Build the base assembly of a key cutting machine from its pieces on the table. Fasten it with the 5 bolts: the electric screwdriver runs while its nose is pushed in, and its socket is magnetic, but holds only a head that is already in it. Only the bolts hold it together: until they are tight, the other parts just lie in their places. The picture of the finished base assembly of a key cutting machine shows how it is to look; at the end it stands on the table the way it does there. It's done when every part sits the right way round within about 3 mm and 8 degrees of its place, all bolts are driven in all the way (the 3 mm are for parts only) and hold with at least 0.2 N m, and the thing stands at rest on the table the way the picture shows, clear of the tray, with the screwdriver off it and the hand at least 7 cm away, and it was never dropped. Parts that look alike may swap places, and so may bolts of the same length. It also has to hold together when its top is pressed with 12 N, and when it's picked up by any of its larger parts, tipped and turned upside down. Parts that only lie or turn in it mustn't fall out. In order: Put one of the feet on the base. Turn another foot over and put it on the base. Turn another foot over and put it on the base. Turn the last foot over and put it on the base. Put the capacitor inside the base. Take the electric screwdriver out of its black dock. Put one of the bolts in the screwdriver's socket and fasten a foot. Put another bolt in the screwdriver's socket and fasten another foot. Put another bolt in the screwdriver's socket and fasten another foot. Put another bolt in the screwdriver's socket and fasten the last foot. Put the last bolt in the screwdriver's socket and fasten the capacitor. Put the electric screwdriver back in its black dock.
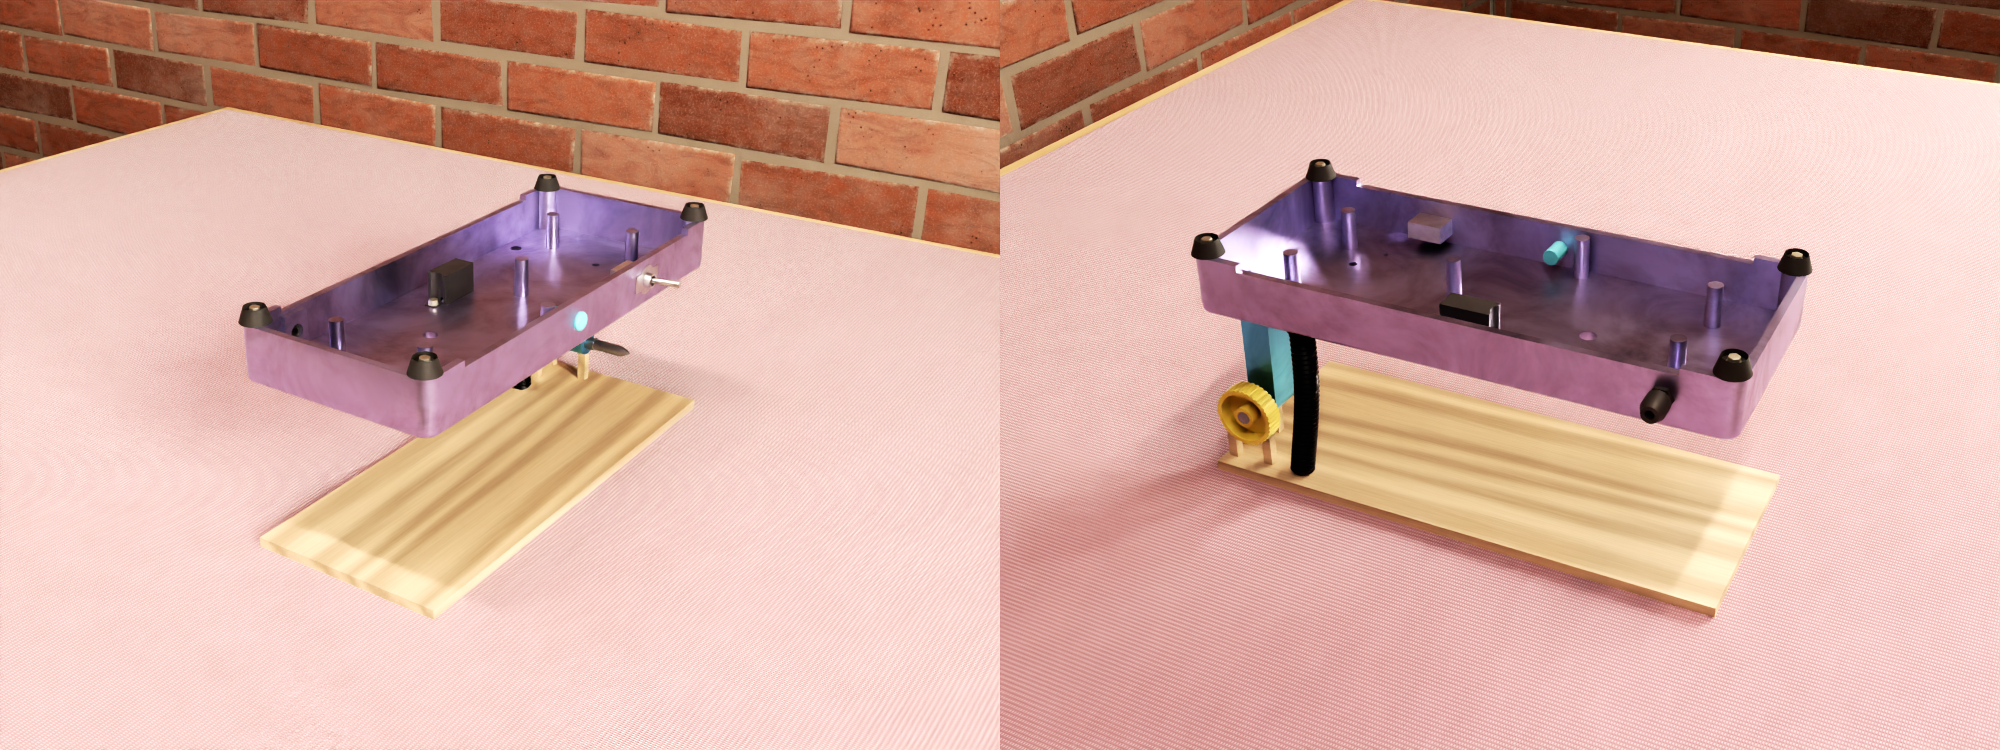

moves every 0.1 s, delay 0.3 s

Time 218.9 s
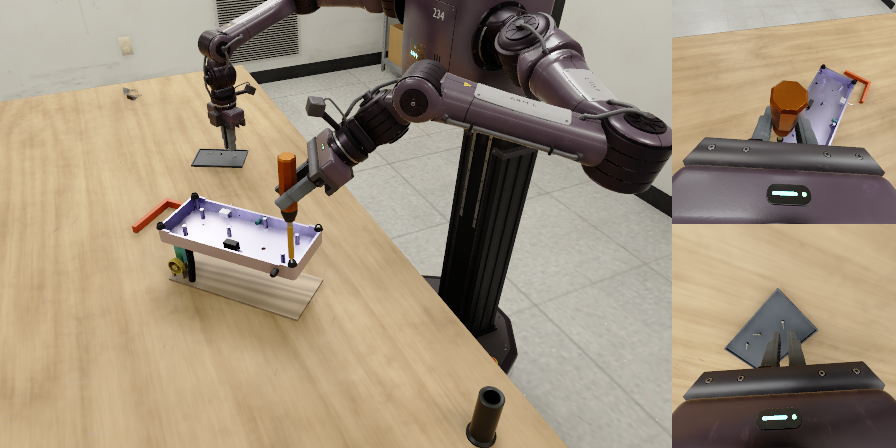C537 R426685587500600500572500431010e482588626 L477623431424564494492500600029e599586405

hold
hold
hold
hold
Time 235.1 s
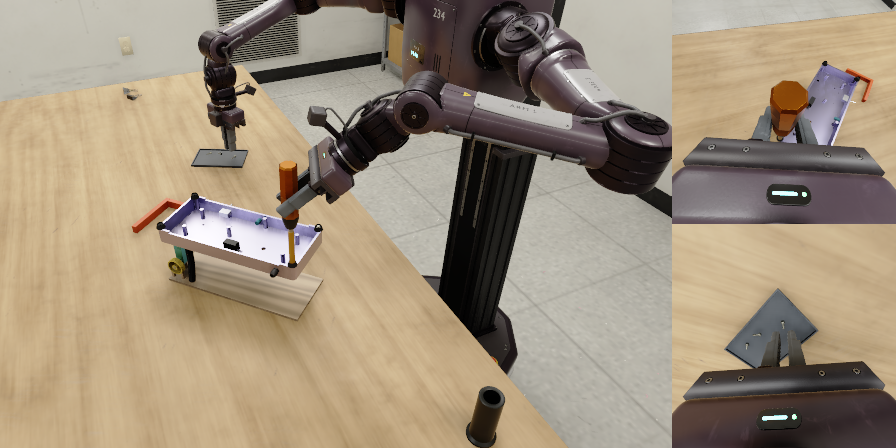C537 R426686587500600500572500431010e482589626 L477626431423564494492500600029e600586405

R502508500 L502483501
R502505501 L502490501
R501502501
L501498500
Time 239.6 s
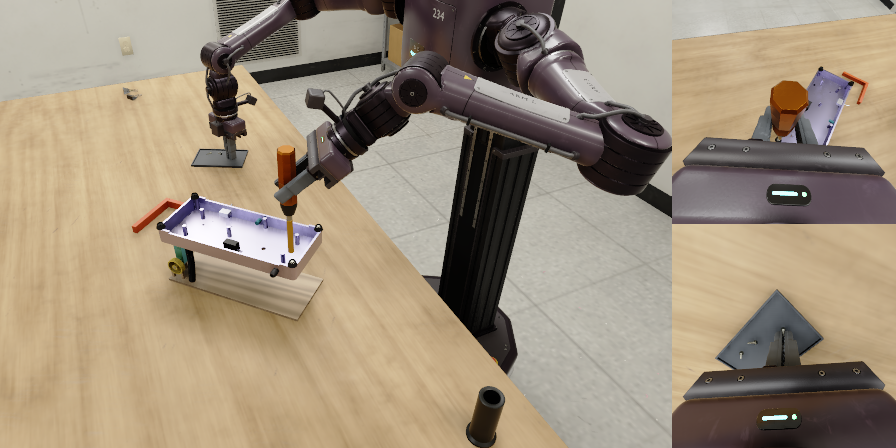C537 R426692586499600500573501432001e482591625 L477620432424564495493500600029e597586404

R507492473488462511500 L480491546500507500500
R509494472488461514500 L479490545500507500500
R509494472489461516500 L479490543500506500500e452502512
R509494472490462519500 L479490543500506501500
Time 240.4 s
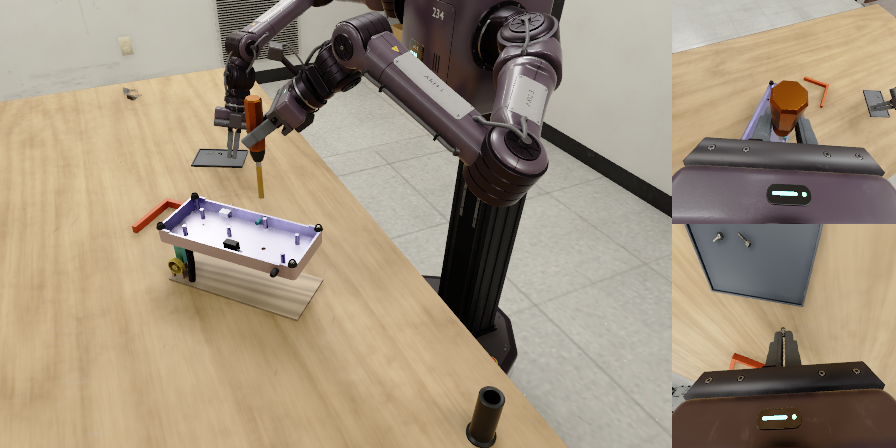C537 R431682567483592464595525518002e493586638 L459613468424564508511500599029e559594411

R509493471494468530500 L482503544501507501500
R509492472494470532500 L481510541501506501500e475504522
R510491472495472534500e498505498 L481517540500506500500
R509493473496474535500 L482521537500507501500e483517523
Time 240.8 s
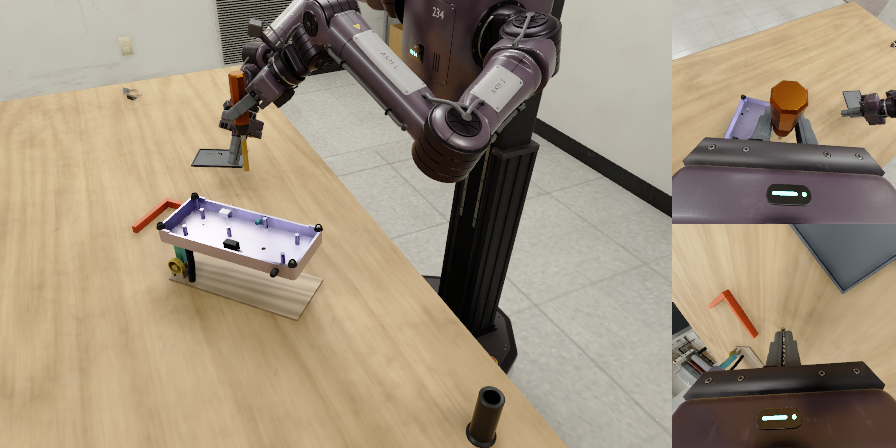C537 R434680553475576440550563559001e497586641 L449610491426565517523500597029e538590422

R509492472497476537500 L486525531501506501500
R510493473497478539500 L490526522501504500500
R510491473497481540500 L495523514500503500500
R510491473498483541500 L499518506
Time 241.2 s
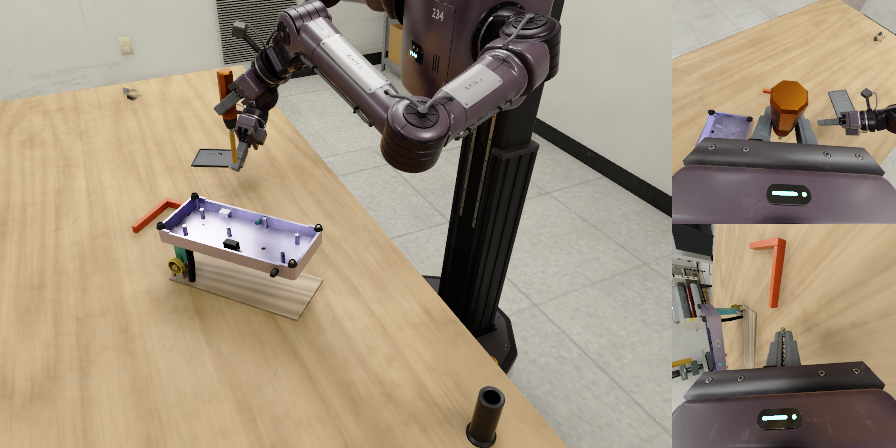C537 R437676541469556424484576563001e496589640 L440619509428564524532500595029e530596432

R510491474499486542500 L502512501
R510491475499488542500
R508491475499490538500 L502500499
R505491474499493531500
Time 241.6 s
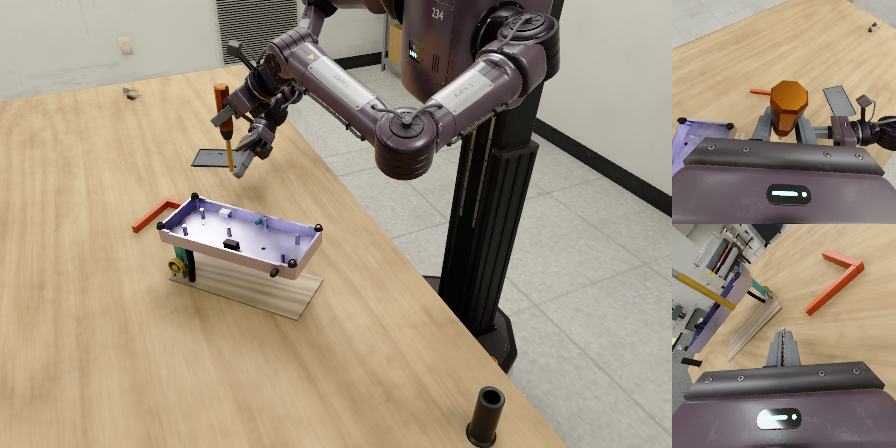C537 R440674531465536414433555550001e493594636 L437628515429565527536500593029e530599435

R500491476499496521500
R497492481499498510500
R497493487500499503500
hold
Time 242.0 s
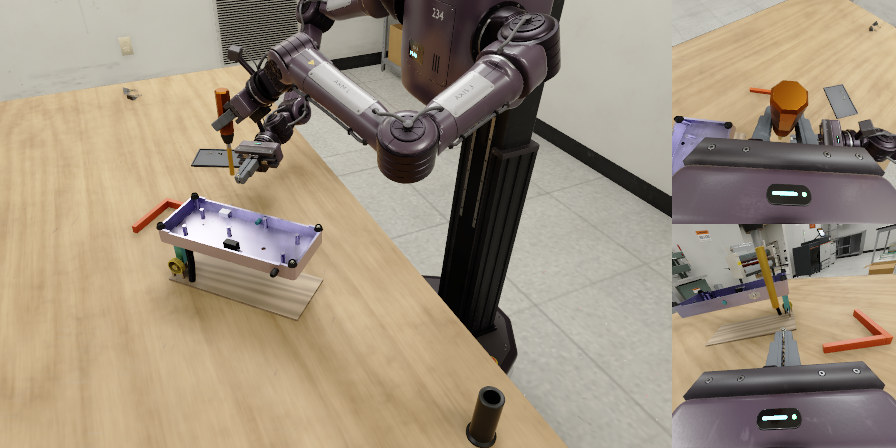C537 R443670518464513408407505537001e488604627 L437630515429564527535500593029e530600434

hold
hold
hold
hold
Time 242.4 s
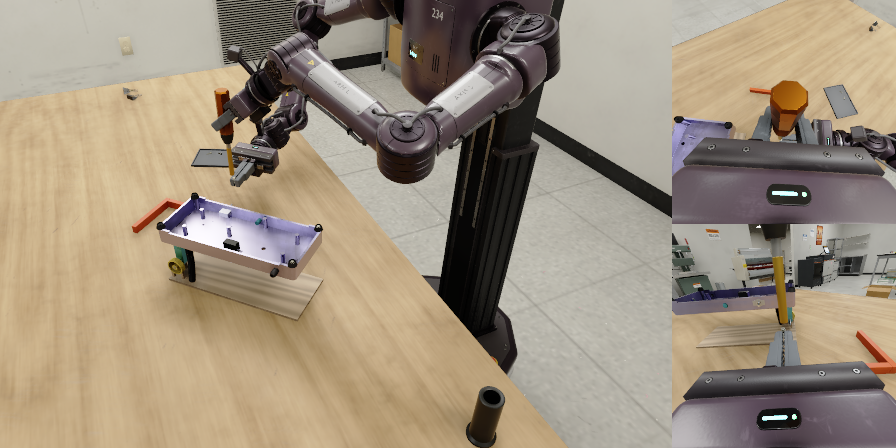C537 R442668513465511407406500535001e487605625 L437630515429564527535500594029e530600434

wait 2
L504499501
L505500502
L504502501
hold
L502500499
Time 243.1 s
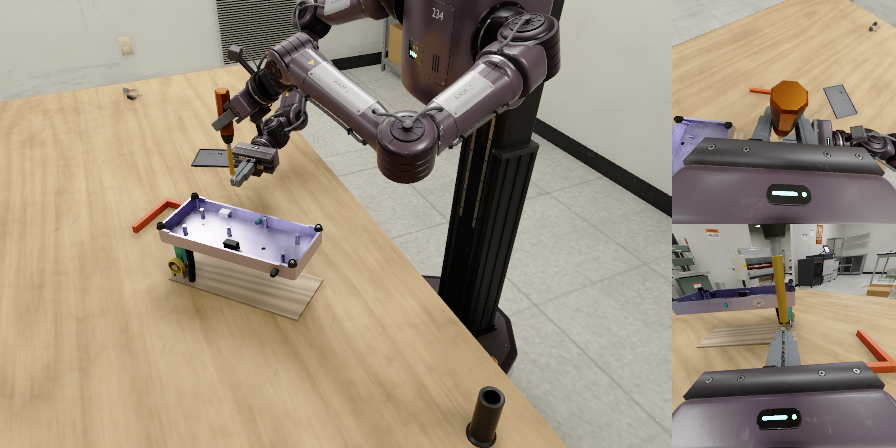C537 R442668513465511407407500535001e487605625 L438630515429564527535500593029e530600434

hold
hold
hold
L501499499
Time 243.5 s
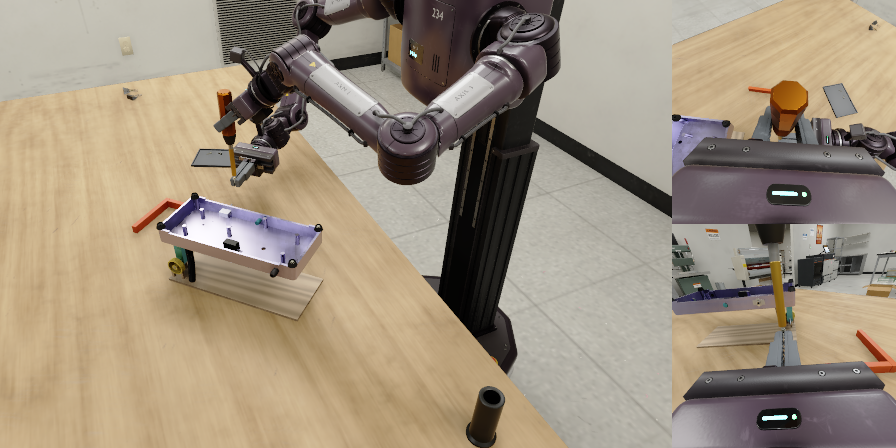C537 R442668513465511407407500536001e487605625 L438631515429564527535500593029e530601434

L501502499
L502505499
L502505499
L502506500
L502506500
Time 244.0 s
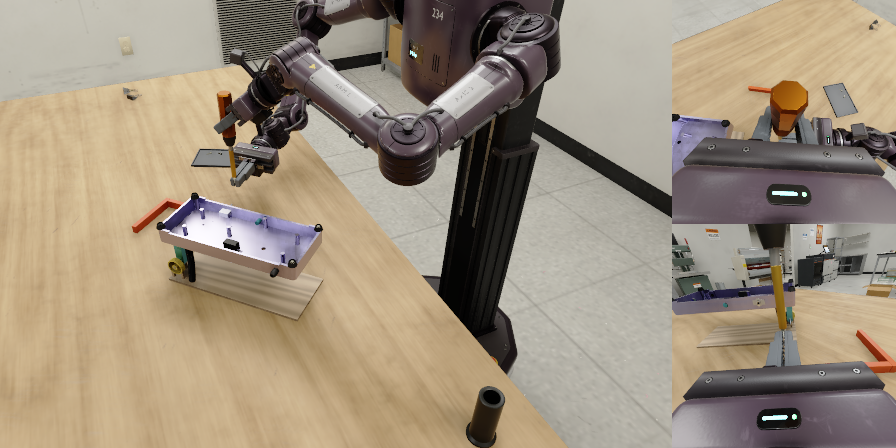C537 R442668513465511407407500536001e487605625 L438632515429564527536500593029e531601434

L502505499
R501495498
L502504499
L502504500
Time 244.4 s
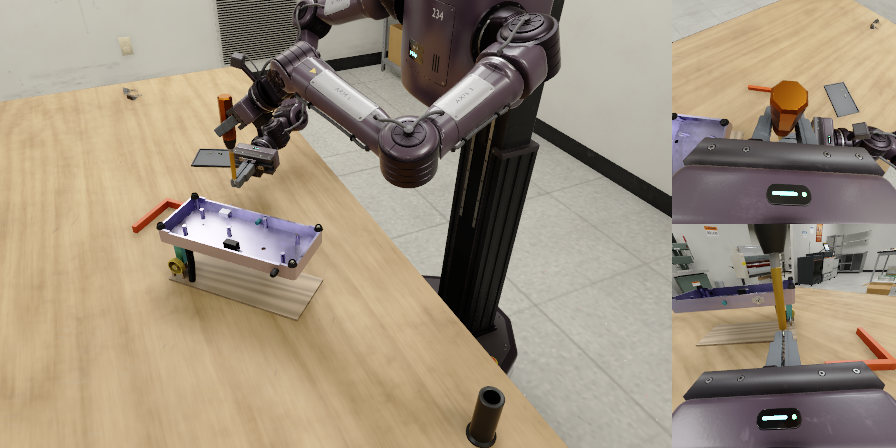C537 R442669514465512407407500536001e487605626 L438634515428564527535500594029e531602434

L502505500
hold
L502504500
L502505500
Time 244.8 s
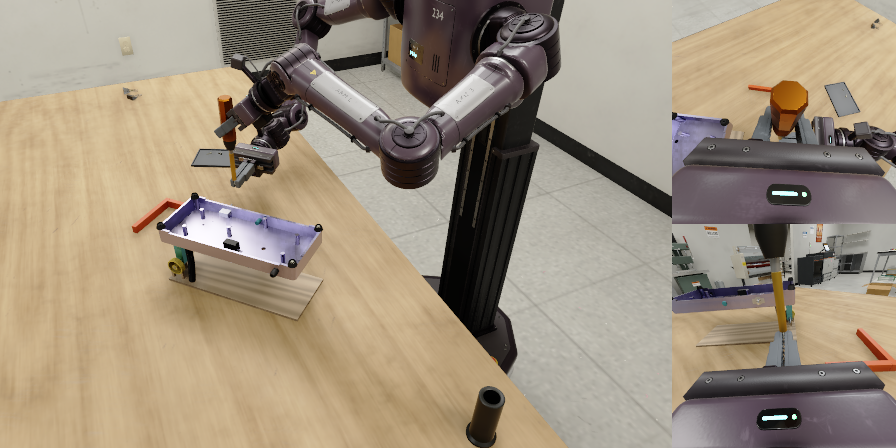C537 R442668513465512407407500536002e487605625 L438634515428564527535500594029e531603434

hold
L502505500
hold
hold
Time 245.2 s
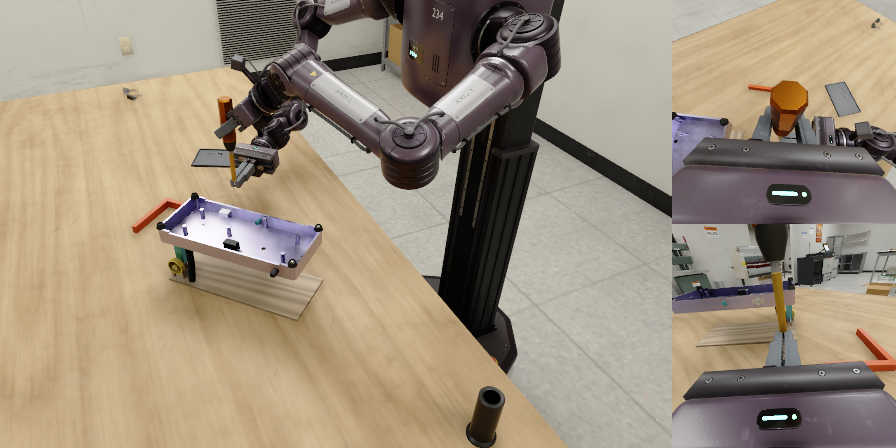C537 R442668513464512407407500536002e487605625 L438635515428564527535500594029e531603434

L502504501
hold
hold
hold
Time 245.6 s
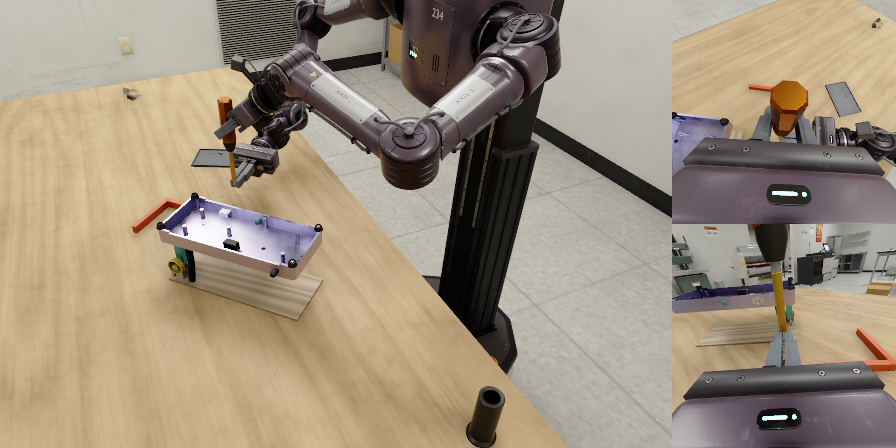C537 R442668514464512407407500536002e487605625 L438635515428564527535500594029e532603434

hold
R502496499499499501515
R502497499499499500510
hold
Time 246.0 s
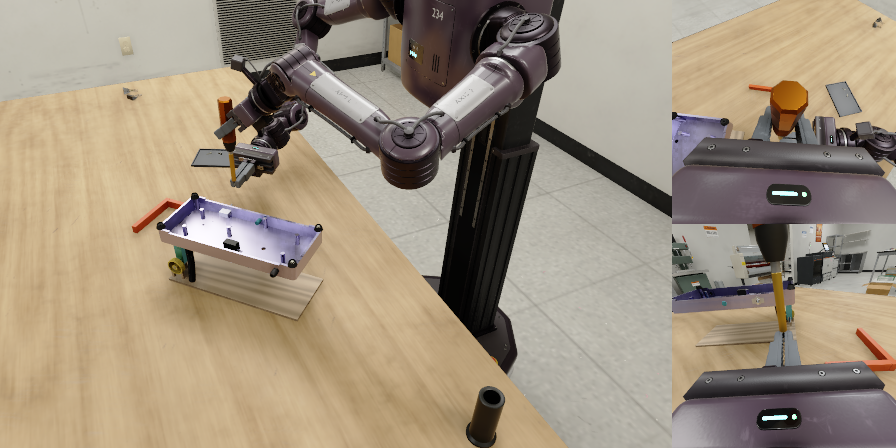C537 R441668514464512407407500536002e487605626 L438635515428564526535501594029e531603434

R501496499499500501500
hold
hold
hold
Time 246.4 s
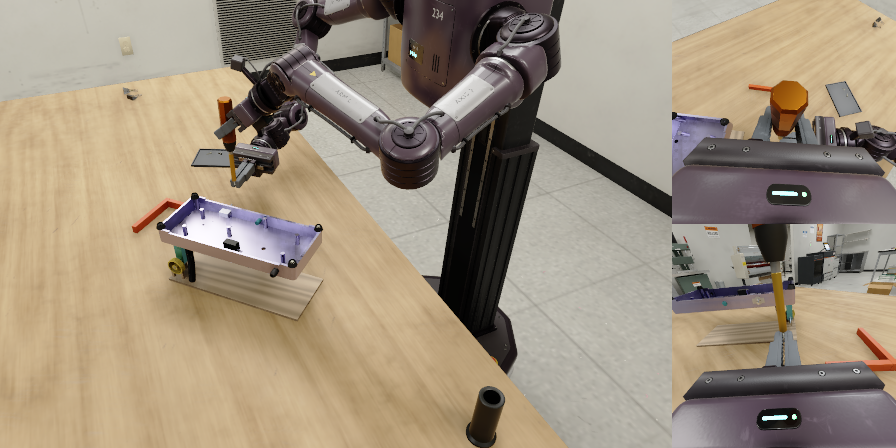C537 R442668513465512407407500535012e487605626 L438635515428564526535501594029e531603434

hold
hold
R502501500500500500505
hold
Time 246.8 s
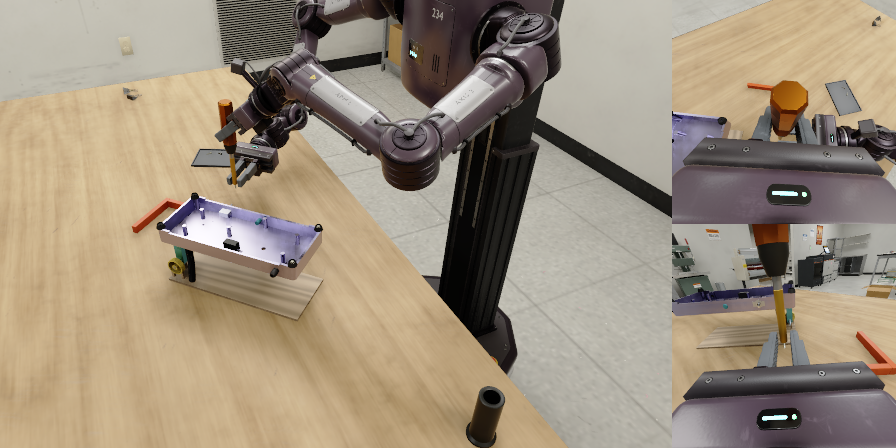C537 R441667513465511407406500535017e487605625 L438637515429565527535500594029e532603434

hold
hold
hold
hold
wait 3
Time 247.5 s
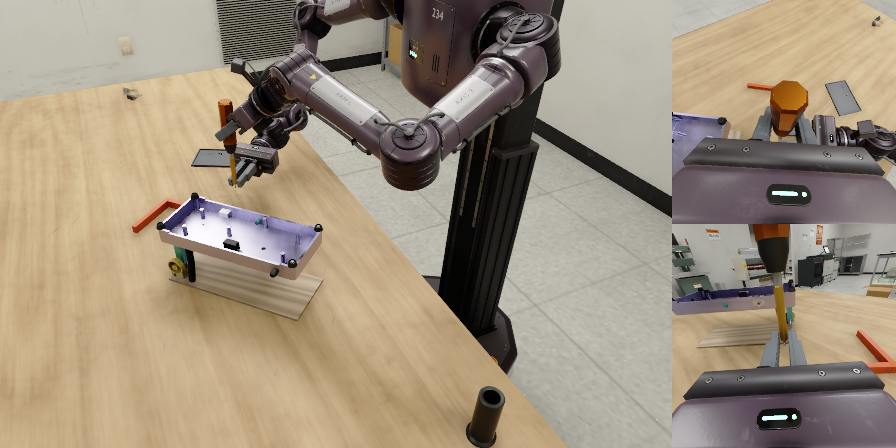C537 R442668513465511407406500535012e487605625 L438636515429564527535500593029e532603434

hold
hold
hold
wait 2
R502499502 L502497499
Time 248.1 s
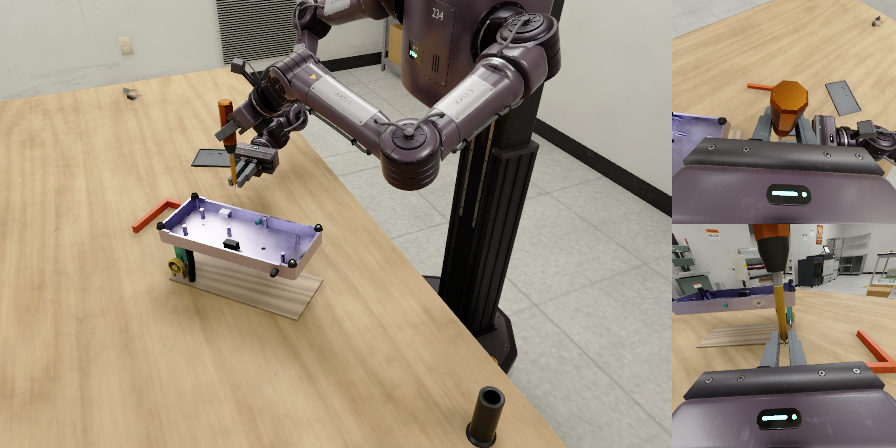C537 R442668513465511407406500535012e487605625 L438636515429564527535500593029e532603434

R504501507500500499500 L501492499
R506503514500501496500 L501486498
R504504522500502489500 L500483496
R500504527500504480500 L497482492500499501500
R493504527500507469500 L492480483500497500500
R488504525500510461500 L488479474500496500500
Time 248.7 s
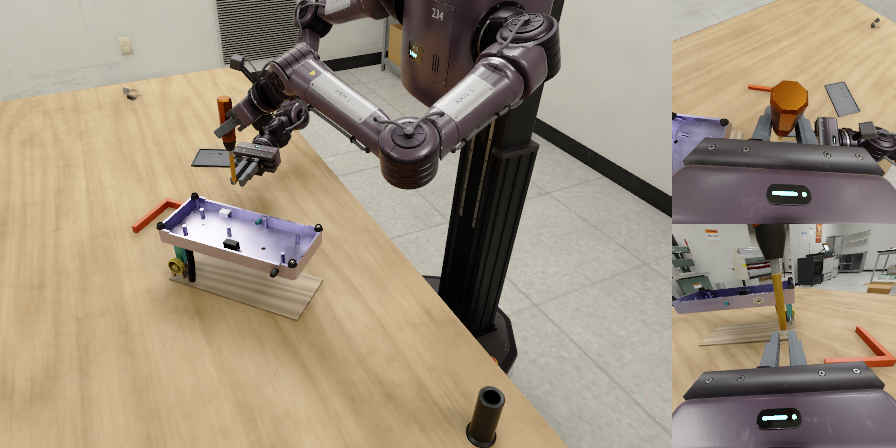C537 R443669517464512407407503536012e489604627 L438634515428564527535500594029e531602434

R485503523500512459500 L483477467500496500500
R486504523500514459503 L480478463500495500500
R486503524501516459500 L480477462500494501500e499484495
R487504526501518460500 L482482465500494501500
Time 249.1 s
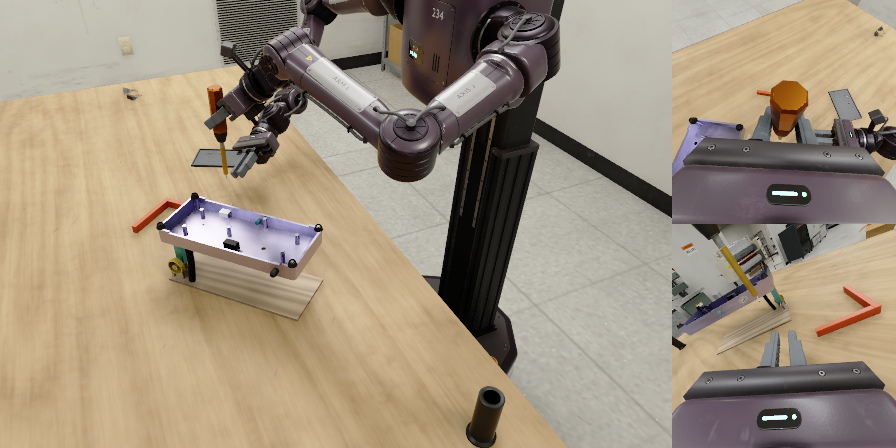C537 R440671529464527411421542545012e493597635 L434625508427564524532500595029e531599433

R487503527501521462500 L486491471500495501500
R486504526502523463495 L491502480
R487503525502525464500 L496509489500499500500
R488503525503526466500 L500510495
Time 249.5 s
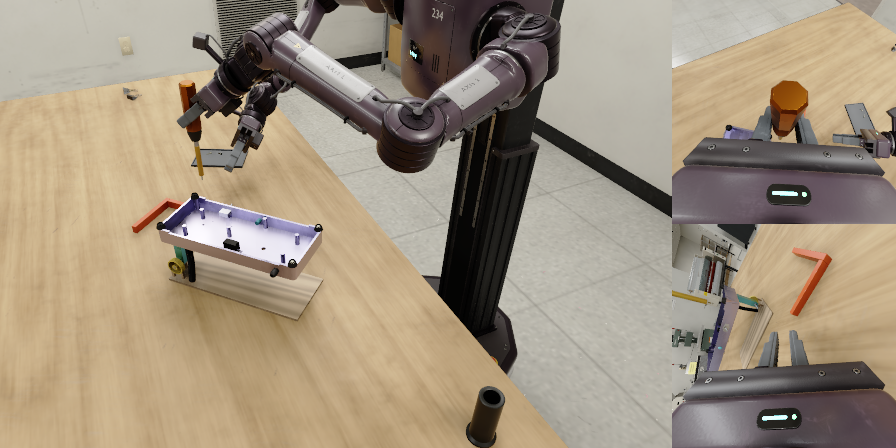C537 R433673540467549419474577558015e496590640 L424617492426564518524500597029e530593431

R488503527504528467505 L502504499
R489502526504530468500e490496493
R488502526505532471500 L502499500
R487502526506534473500
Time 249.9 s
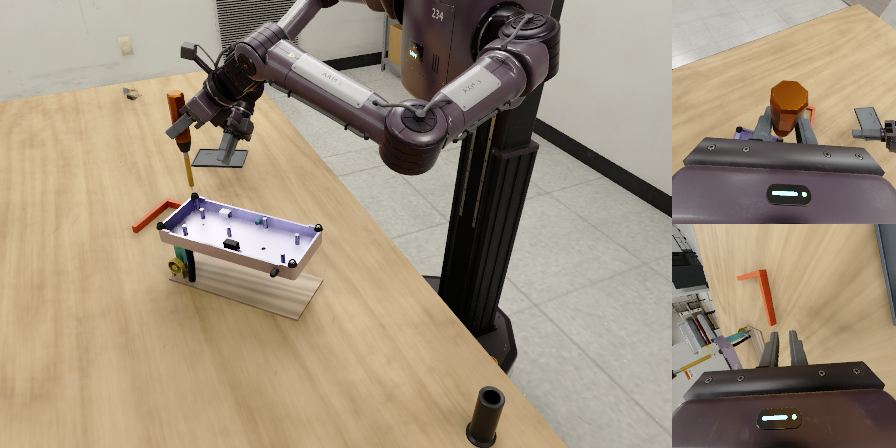C537 R427675552472568433540572557010e496587641 L421620486425564517522500598029e532594430

R488503526506535474500 L502498499
R487502526507536476500
R487501526508537478500
R488501526508538481500
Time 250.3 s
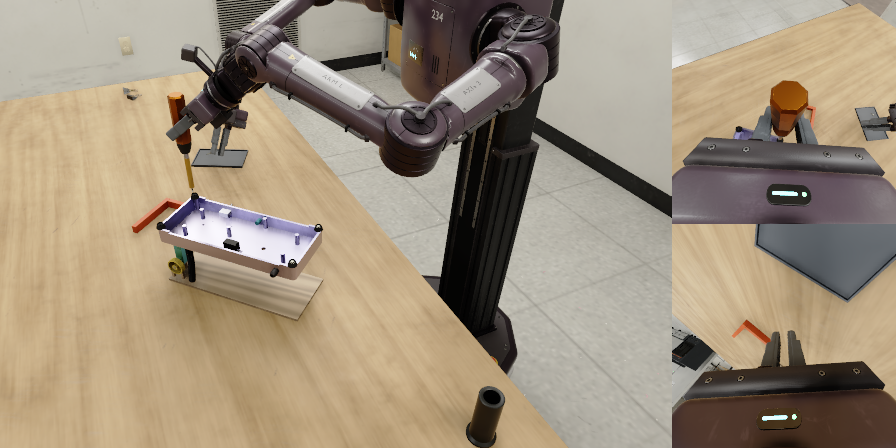C537 R421677564478584450588539527010e493586638 L421620486425564517522500598029e531594430

R488502526509539483500
R488502526510540485500
R488501526511540487500
R489502526512538489500
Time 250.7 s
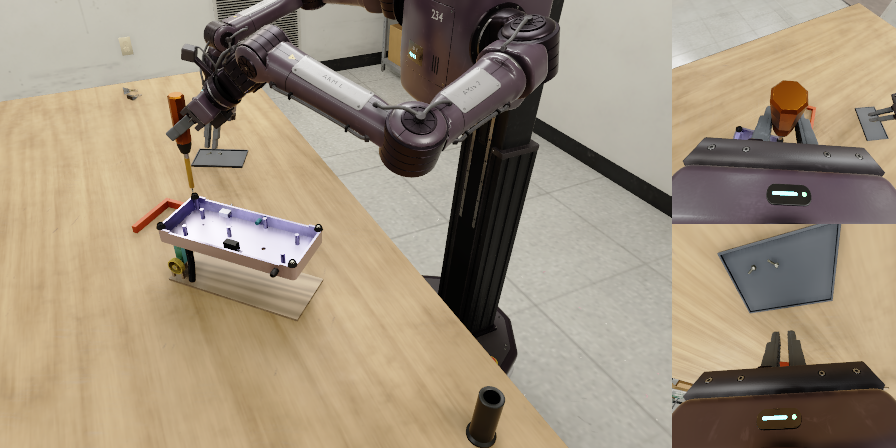C537 R415678576486594470596506474010e486587632 L421620486425564517522500598029e532594430

R491506522511533492500
R494511517508526494500
R498513510505514497500
R500512503
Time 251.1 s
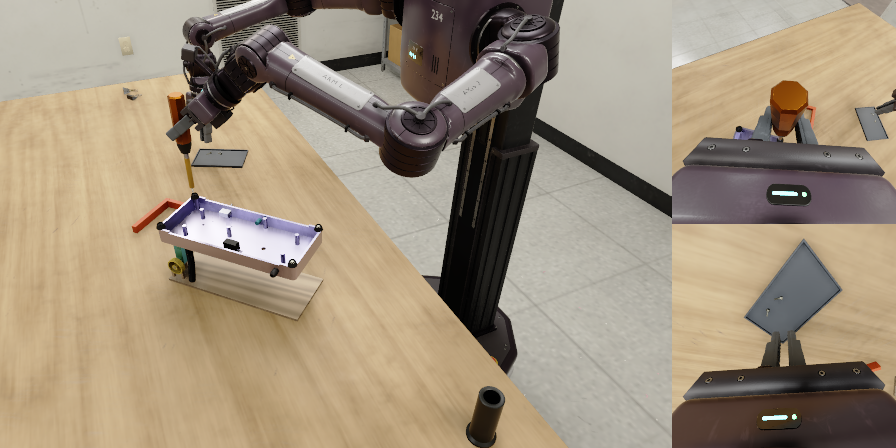C537 R408679589496600494559497419010e477590618 L421620486425564517522500598029e532594430

R501506500501501500500e496501489
hold
hold
hold
